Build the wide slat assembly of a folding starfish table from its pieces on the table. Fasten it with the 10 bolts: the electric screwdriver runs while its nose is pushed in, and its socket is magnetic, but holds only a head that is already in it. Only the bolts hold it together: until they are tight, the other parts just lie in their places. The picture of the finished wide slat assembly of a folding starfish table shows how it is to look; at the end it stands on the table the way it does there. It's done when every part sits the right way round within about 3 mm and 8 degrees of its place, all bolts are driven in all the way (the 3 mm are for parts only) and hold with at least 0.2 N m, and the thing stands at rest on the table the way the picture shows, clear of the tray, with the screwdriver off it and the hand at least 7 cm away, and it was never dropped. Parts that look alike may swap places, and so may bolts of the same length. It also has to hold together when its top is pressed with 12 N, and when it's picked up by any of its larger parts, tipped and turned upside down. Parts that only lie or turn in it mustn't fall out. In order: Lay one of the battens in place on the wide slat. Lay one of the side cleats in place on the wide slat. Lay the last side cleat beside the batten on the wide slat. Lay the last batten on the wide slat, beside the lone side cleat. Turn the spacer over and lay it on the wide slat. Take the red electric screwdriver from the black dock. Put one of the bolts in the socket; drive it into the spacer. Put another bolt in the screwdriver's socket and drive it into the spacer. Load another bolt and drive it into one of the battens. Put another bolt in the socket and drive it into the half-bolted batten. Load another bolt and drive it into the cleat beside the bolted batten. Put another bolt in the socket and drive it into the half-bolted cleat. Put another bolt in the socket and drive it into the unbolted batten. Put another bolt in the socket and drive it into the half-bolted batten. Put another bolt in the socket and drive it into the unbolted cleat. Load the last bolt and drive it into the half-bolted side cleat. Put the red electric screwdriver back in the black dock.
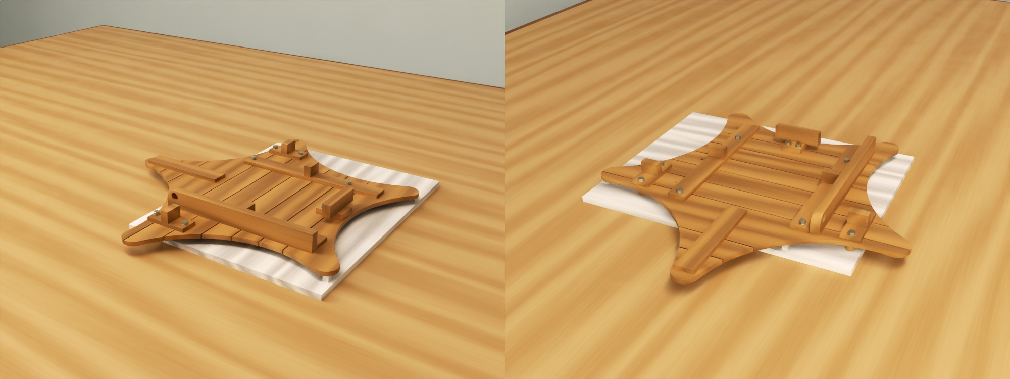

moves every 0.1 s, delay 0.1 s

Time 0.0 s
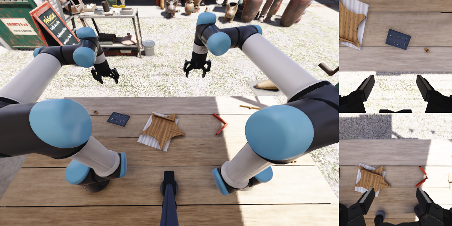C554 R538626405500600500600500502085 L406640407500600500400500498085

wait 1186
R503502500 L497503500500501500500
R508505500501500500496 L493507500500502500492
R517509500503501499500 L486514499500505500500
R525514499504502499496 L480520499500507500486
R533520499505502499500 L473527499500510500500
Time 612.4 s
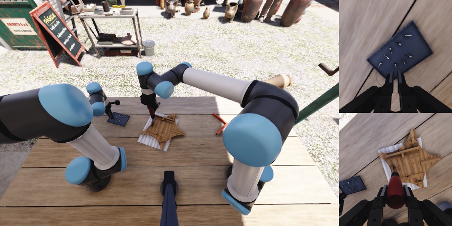C554 R472662374500600500583500444034 L393701384500600500557500418008

hold
R500504500
R500504500
hold
R500504500
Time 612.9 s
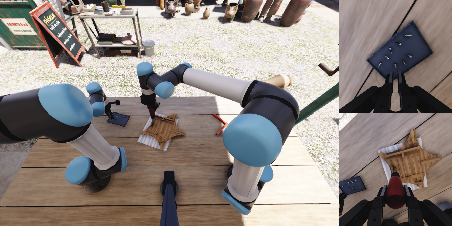C554 R472663374499600500583500444034 L393701384500600500557500418008

R500505500
hold
hold
hold
hold
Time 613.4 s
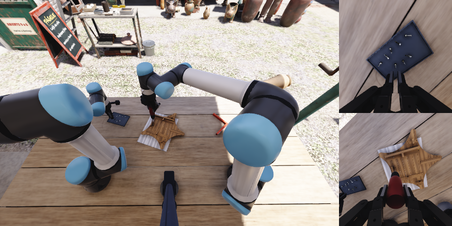C554 R472663374500600500583500444034 L393701384500600500557500418008

hold
R500505500
hold
hold
hold
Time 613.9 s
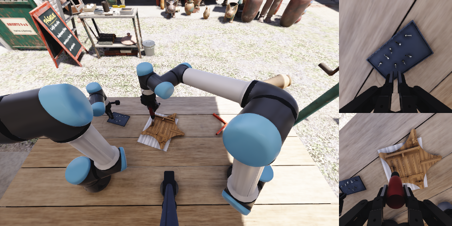C554 R472663374500600500583500444034 L393701384500600500557500418008

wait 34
L500504500500499500500
L500509500
L500515500500499500500
L500518500500499500500
L500514500
L500508500
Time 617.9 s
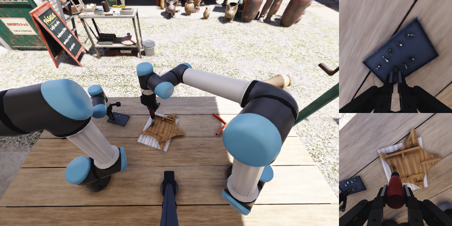C554 R472663374500600500583500444034 L393707384500600499558500419008

L500504500
hold
L500501500
hold
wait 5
L500501500500500500492
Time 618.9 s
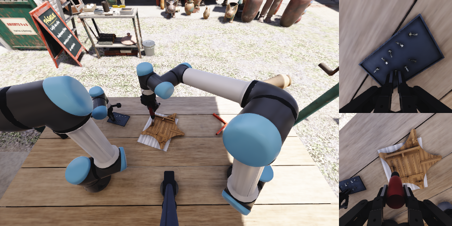C554 R472663374500600500583500444034 L393709384500600500558500419008

hold
hold
hold
hold
hold
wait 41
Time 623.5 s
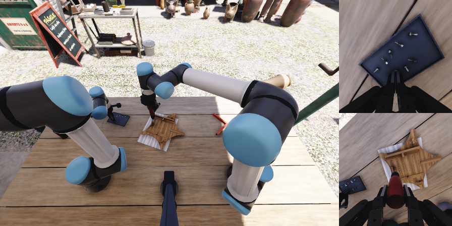C554 R472663374500600500583500444034 L393709384500600500558500419002

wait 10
L500499500
L500497500
L502493499500501499500
L506490497499503498500
L511489496498506497500
L518490494497509495500
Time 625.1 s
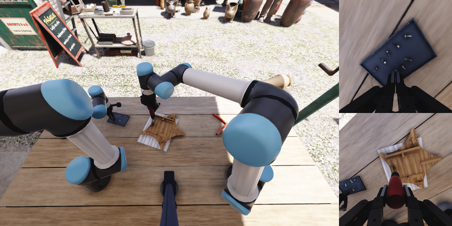C554 R472663374500600500583500444034 L395706383502600499556498417002

L523492492496512493500
L527494490495514491500
L530497488495515490500
L531497488496515490500
L530497489497515489500
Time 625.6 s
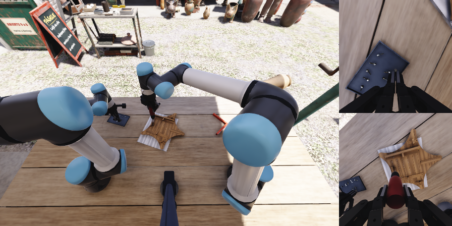C554 R472663374500600500583500444034 L409703378514598490533486407002

L530497489497515488500
L531497489498515488500
L531497488498515488500
L530497488498515488500
L530498488499515487500
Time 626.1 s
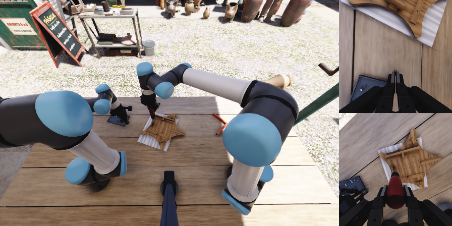C554 R472663374500600500583500444034 L427701371531593478498478402002

L530497489500514487500
L530497489500514487500
L530497489500514487500
L530497489500513486500
L528499489501513485500
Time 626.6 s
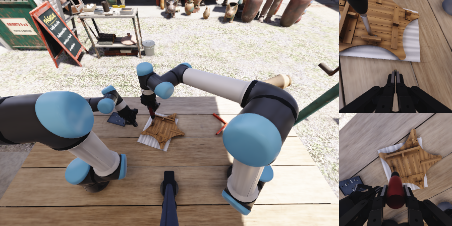C554 R472663374500600500583500444034 L442699366544585470470482406002

L525502490502512486500
L521505490502511486500
L516508491502510487500
L511510494502508489500
L507510496501506492500
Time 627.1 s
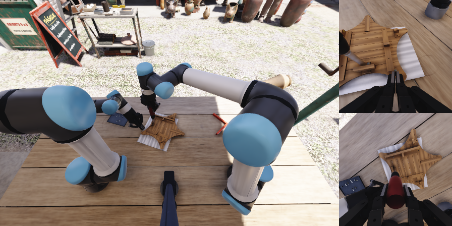C554 R472663374500600500583500444034 L454702361556574462448495415002

L504508498501504495500
L501506499
L500505500
L500503500
L500502500
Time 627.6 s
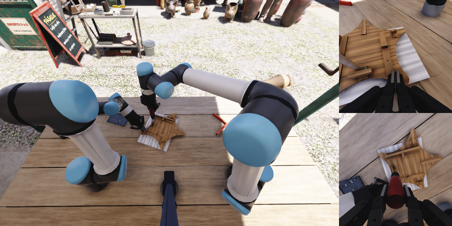C554 R472663374500600500583500444034 L455705360559570460444500417002

hold
hold
hold
hold
hold
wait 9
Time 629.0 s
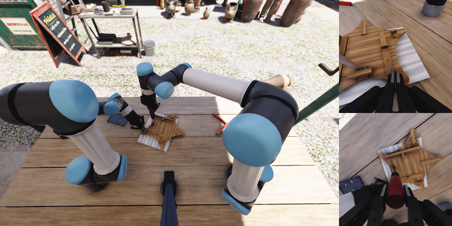C554 R472663374500600500583500444034 L455705360559570460444500417002

hold
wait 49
R501502499
R501499499
R500494500
R500488500 L500501500
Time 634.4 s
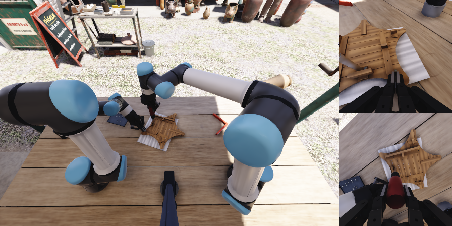C554 R472662374499600500583500444034 L455705360559570460444500417002

R498475498 L500499500
R497464497 L500495500500500499500
R496457497 L500490500498500496500
R493454495 L499487500495500494500
R487458489 L499486501492500490500
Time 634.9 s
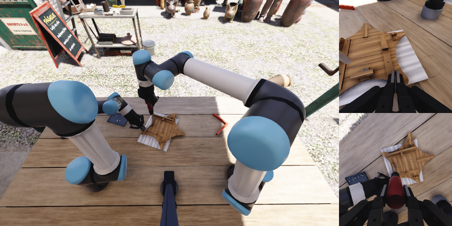C554 R471646373500600500583500444034 L455702360561568459444500417002

R480468483 L498487501490500486500
R473480478 L498488502489500484500
R471489476 L498488502488501484500
R477494481 L498488501488501483500
R485496488 L498488501488500483500
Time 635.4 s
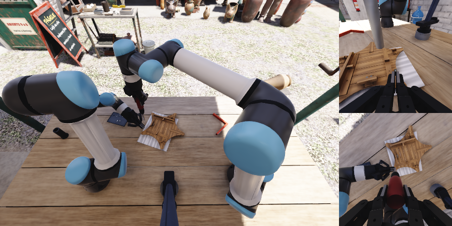C554 R459633362500600500583500444034 L454695361575542449444500417002

R493498494 L498489501489500484500
R498499498 L498490502490500486500
L498492502493500490500
L499496501495501493500
L500499500
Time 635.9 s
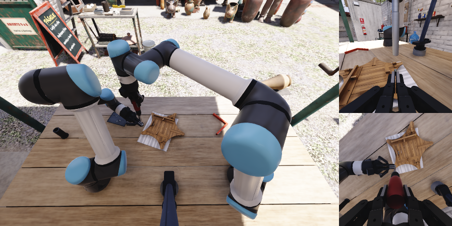C554 R456632360500600500583500444034 L453689361582515445444500417002

hold
hold
hold
hold
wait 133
R500503500
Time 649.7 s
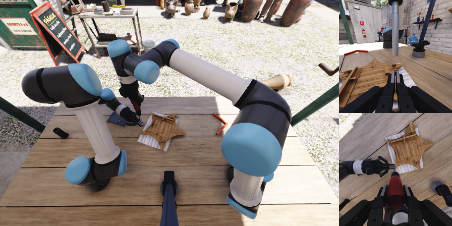C554 R456632360500600500583500444034 L453689361582512444443500418002

R500508500
R500511499
R500512500
R500512500
R500510500
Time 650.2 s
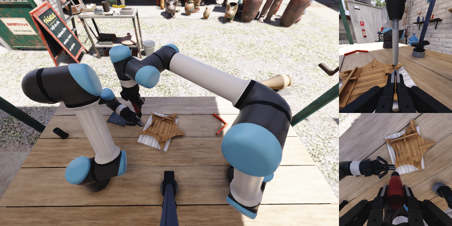C554 R456638360500600500583500444034 L453689361582512444444500417002

R500506500 L500499500
R500505500
R500504500
R500506500
R500506500
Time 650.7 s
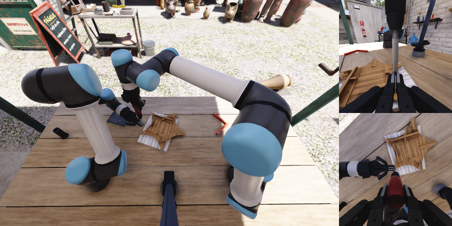C554 R456641360500600500583500444034 L453690361582512444443500418002

R500505500
R500505500
hold
hold
hold
